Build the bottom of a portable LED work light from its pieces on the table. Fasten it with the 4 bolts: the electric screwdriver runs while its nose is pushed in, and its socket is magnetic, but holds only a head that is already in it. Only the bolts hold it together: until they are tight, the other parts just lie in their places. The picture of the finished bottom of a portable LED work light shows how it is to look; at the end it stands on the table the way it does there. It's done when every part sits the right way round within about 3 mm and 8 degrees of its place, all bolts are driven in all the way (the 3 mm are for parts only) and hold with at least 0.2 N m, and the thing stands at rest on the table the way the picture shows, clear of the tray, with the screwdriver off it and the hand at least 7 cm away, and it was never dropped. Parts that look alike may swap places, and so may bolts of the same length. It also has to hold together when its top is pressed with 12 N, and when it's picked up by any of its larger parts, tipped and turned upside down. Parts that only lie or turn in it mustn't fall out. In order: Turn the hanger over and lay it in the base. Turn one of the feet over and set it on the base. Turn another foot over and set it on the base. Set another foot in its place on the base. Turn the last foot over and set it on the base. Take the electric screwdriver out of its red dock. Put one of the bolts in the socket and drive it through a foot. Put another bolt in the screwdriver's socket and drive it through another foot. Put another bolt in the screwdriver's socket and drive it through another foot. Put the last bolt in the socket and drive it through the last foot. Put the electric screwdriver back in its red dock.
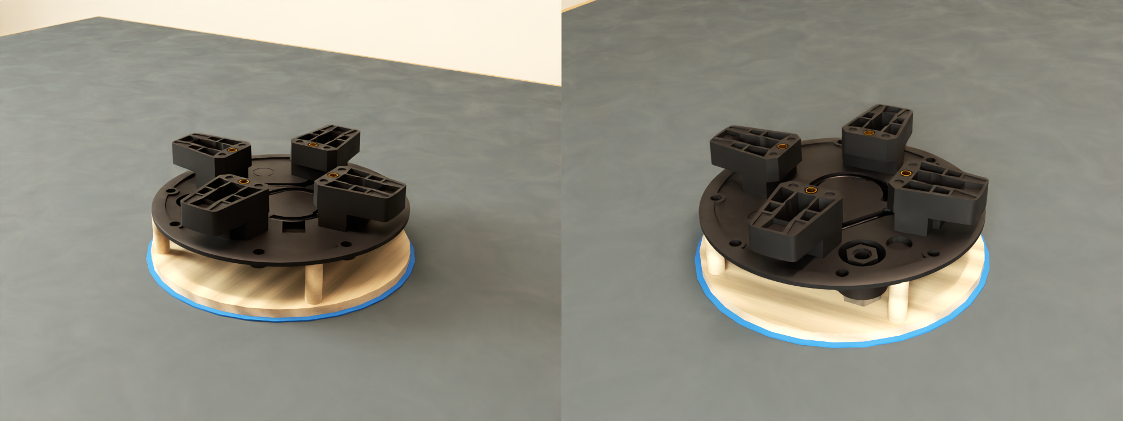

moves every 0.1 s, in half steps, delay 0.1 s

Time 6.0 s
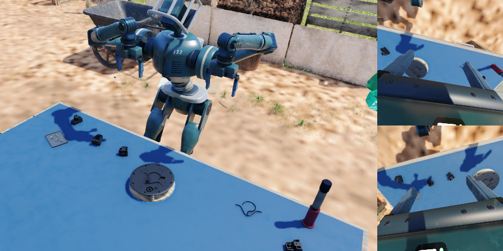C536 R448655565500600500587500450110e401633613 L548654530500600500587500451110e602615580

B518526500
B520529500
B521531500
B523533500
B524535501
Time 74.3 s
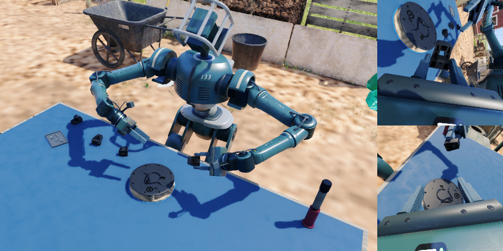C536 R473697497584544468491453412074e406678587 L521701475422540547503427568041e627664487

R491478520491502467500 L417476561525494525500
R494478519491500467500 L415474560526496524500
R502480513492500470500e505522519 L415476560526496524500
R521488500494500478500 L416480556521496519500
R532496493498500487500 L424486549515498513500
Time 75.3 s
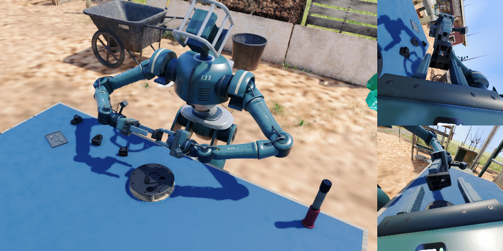C536 R477690501593509464473451417074e408689594 L484692501413501550524413543041e606679477

L500500500
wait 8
R503500499
R512502495
R524504490
R529504489499500497500
R529504489
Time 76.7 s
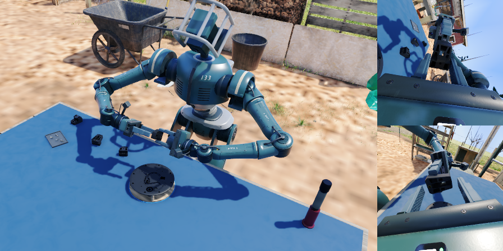C536 R480690499593508464473451417074e409690592 L484692501413501549524413544041e606679477

R519504495
hold
hold
R500500500500500500473
hold
hold
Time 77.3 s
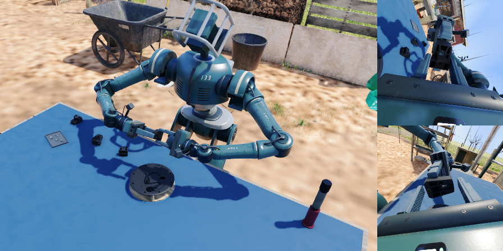C536 R484691498593507464472451417074e410691590 L484692501413501549524413544041e606679477

hold
R500498500
hold
hold
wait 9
L500502500500500500518
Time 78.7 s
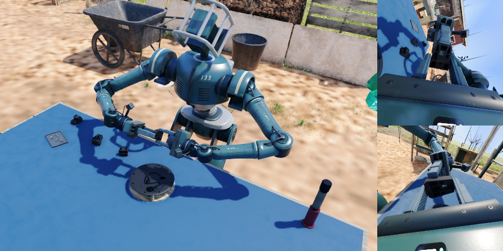C536 R484691498593508464472451417056e410691590 L484692501413500549524413544041e606679477

hold
hold
hold
hold
hold
R496502502 L510500494
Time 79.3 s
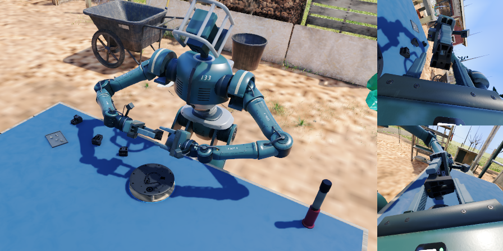C536 R484691498593507464472451417056e410691590 L484692501413500549524413544059e606679477

R487504507501500503500 L528500484
R488508500499500513500 L551502476495500497515
R501516487497498530500 L571508469483500490500e559452517
R511524472497496542500 L578514468469502482500
R514528462498494552500 L573520477459506475500
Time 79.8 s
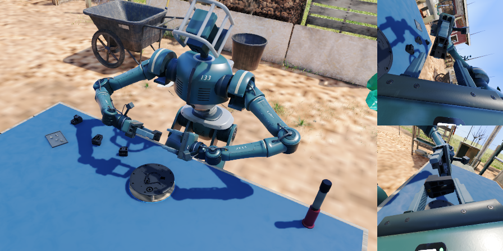C536 R482693498592517465478447418056e409688589 L494693496413506549521415549069e615674480

R516530459498492556500 L567526483452508471500
R515530460498490556500e510434425 L567528483451510470500
R514528462499488555500 L567526483451512468500
R512528463501486556500 L567522483452514466500
R512528463503484555500 L567520483455518465500
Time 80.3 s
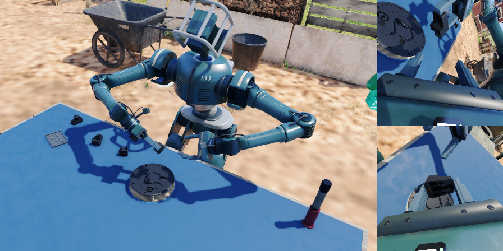C536 R487701487575560472514444419056e411673570 L514700490424549543507440580074e627660486

R513526464503482555500 L570522482456520464500
R514526462504480553500 L571522480458522465500
R513524461507478552500 L573520481459524463500
R512524463510478552500 L573518481462526462500
R511524465511478550500 L573516481464528461500e499484502
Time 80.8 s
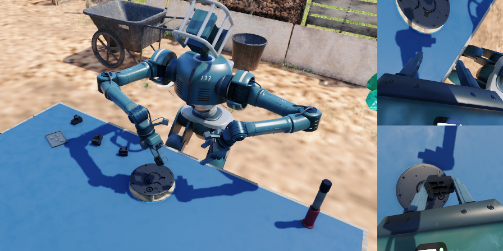C536 R490709477539591486554465423056e427659547 L533705485453584526509475596074e631655490

R508534465510478547500 L574512480465528460500
R509552468511480541500 L571510480468528459500
R506558478509486528500 L563510483475526463500
R503556490504492514500 L548510488483520470500
R499540497 L529506493490512481500
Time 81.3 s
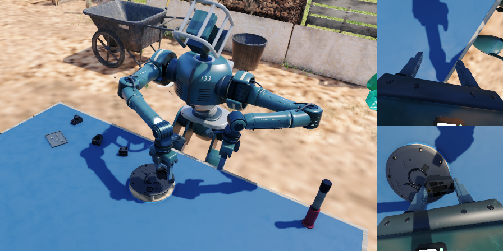C536 R492720468502600500575499434056e451656532 L553709480491599505529498596074e631653491

R500518500500500500500 L511502497
L503500499499502497500
hold
hold
hold
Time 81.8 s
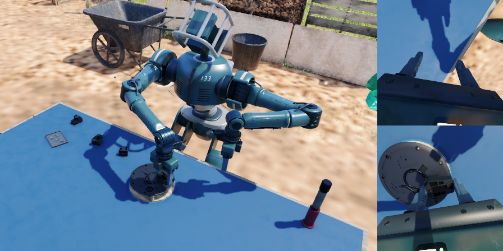C536 R492725468500600501575500434056e453659531 L557709479500600500534500594074e631652490

hold
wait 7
R498506499496500500500
R499516497492500498500
R499520497490500497500
R502518497489500496500
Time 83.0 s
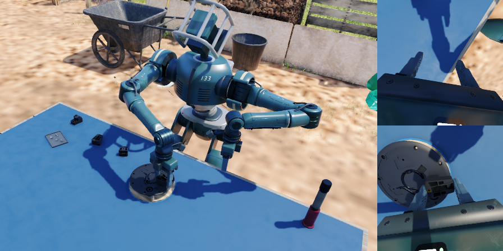C536 R492728468501600497575497434056e451660532 L556709479500600500534500594074e631652490

R501514498
R500512500
R503508502
R504504505
R505506507
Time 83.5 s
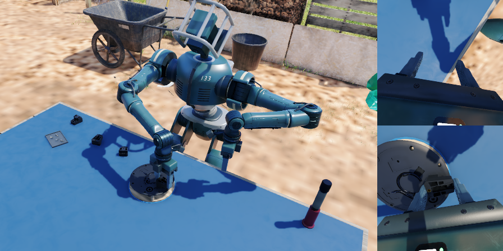C536 R493730468503600493575493434056e449661533 L556709479500600500534500594074e631652490

R503506506
R502506505504498498500
R501508507507498495500
R499508506
R497506505505500496500
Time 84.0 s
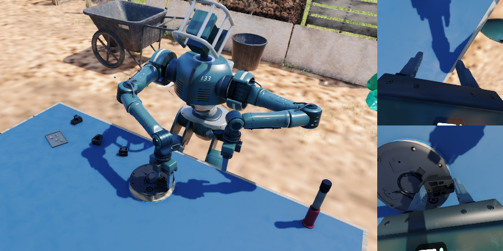C536 R492730468504600494576493435056e449662533 L556709479500600500534500594074e631652490

R497506505506500501500
R499508502508500507500
R499508502508500507500
R499508502506500506500
R500508500504500505500
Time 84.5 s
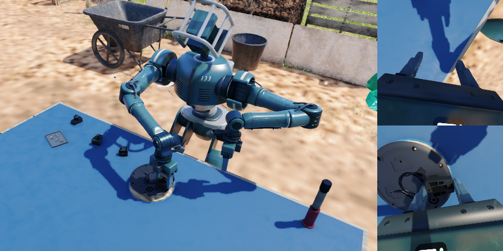C536 R492731468502600499576498435056e451662532 L557709479500600500534500594074e631652490

R501506498
hold
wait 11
R499504497
R499502497500500500514
R501502498500500500509
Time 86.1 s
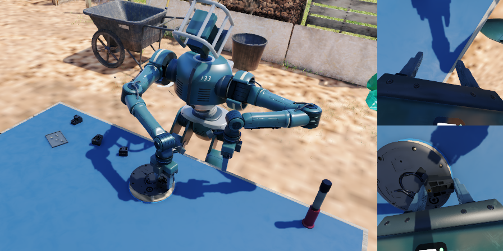C536 R492731468500600501576500435056e454662531 L556709479500600500534500594074e631652490

hold
hold
hold
hold
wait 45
R500490500
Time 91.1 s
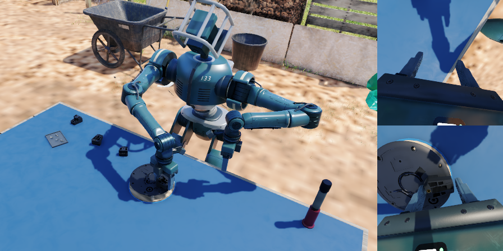C536 R493731468500600501576500435065e454662531 L556709479500600500534500594074e631652490

R499470502
R494446506500498500494
R485428514500496500500e473450512
R466436531500492500500 Le502496501
R445466552500486500500e425470538
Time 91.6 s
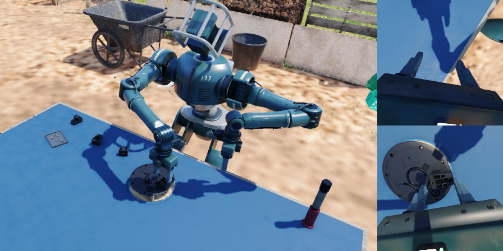C536 R491720469500600501577500436059e451656532 L557709478500600500534500594074e631651490

R432498567502480501500 Le502508501
R429508572500480500500
R431516573501480498500
R430512571502480501500e430494564
R429516572502480501500
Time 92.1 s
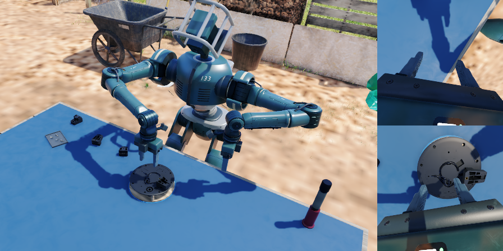C536 R474717486500600499586499449059e428652546 L556709479500600500534500594074e631652490

R429516572502480501500
R429516572503480499500
R431518573503478499500
R436520576500474500500e454504585
R442520582500470500500
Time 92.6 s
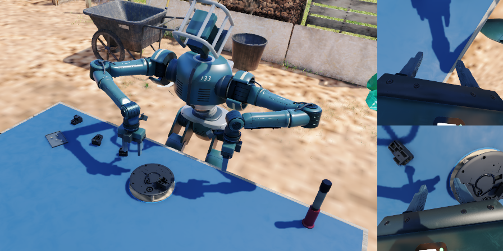C536 R454722506500600500595500468059e412653567 L556709479500600500534500594074e631652490

R451522583502466501500
R460530579502464501500
R471538559502470501500
R486542533502484501500
R495534513
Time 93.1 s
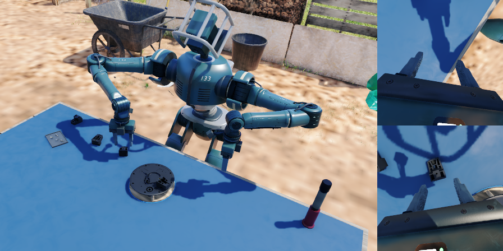C536 R442729527500600500600500498059e403657589 L556709479500600500534500594074e631652490

R498516503500500500500
hold
hold
hold
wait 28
R500504500
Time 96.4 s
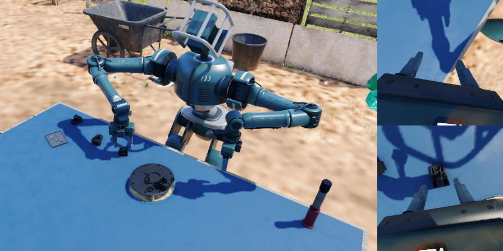C536 R441734529500600500600500500059e403658590 L556709479500600500534500594074e631652490

R501518498500498500500
R502532497
R499536497e502508488
R498532499
R500518500
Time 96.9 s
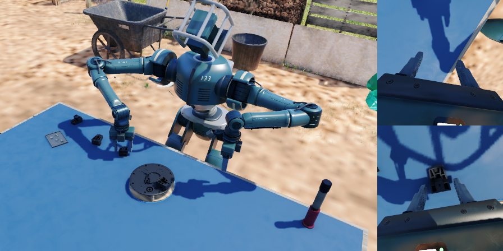C536 R441740528500600500600500501059e403660588 L556709479500600500534500594074e631652490

R500506500
hold
R500498500500500500473
hold
hold
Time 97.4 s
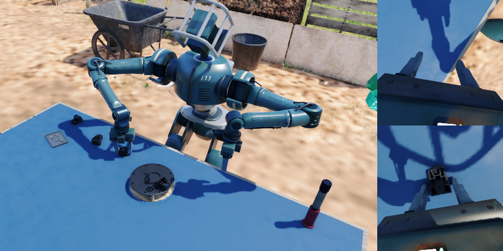C536 R441742528500600500600500501049e404661588 L556709479500600500534500594074e631652490

hold
hold
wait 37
R500486500 L495500502502496504500
R501468498 L486498504504492509500
R506444497498506496500 L477494508510488515500
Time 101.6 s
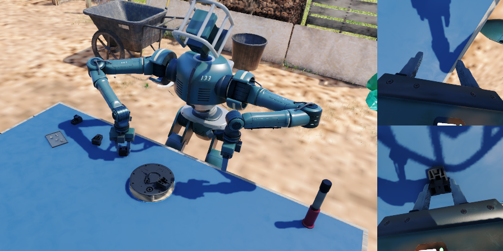C536 R441740528500600500600500501041e403660588 L556709479499600501533499594074e631652490

R513424493495514488500 L469492510513482521500
R522430489491526479500 L462490511517478526500
R530454483489536471500 L456488512521476528500
R532470479489540466500 L455488511524476527500
R532476477491540463500 L455488511525476525500
